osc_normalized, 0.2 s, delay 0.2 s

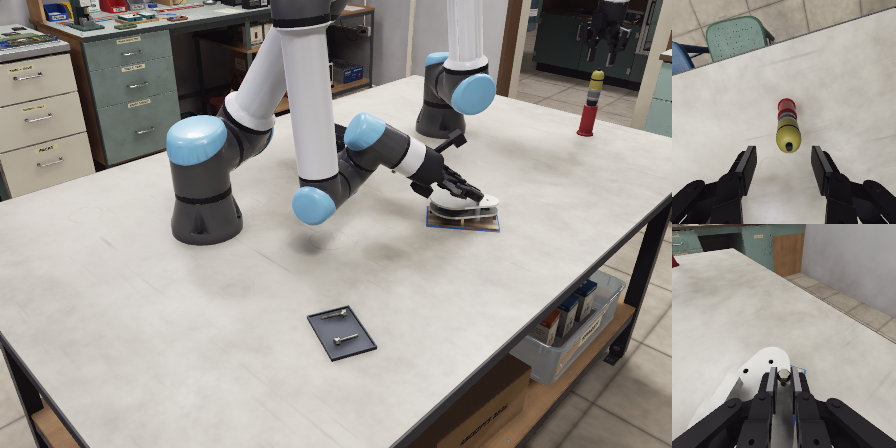R 448 -18 83, 51 68 -52, 81 -59 2, 13. L 379 708 229, 0 0 -100, 96 -26 0, 56. Camera 1019 -997 628, -61 62 -50, 71 70 0

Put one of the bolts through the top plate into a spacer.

[0.000, -0.001, -0.019, 0.000, 0.000, 0.000, 0.85, 0.000, 0.000, 0.000, 0.000, 0.000, 0.000, -0.31]
